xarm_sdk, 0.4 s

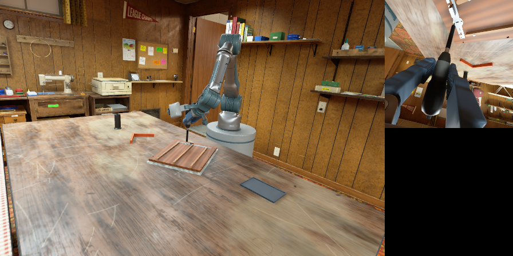R 441 28 908, -8 -77 -63, 99 -11 0, 30. Base. Camera 1184 916 1213, -64 -72 -28, -76 65 7
arm.set_servo_cartesian([441.4, 27.6, 908.2, 179.6, 50.8, 83.5])
arm.set_gripper_position(285)
base.move(0.0, 0.0, 0.0)

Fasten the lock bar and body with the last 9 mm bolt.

arm.set_servo_cartesian([442.2, 27.5, 904.2, 179.7, 50.8, 83.6])
arm.set_gripper_position(202)
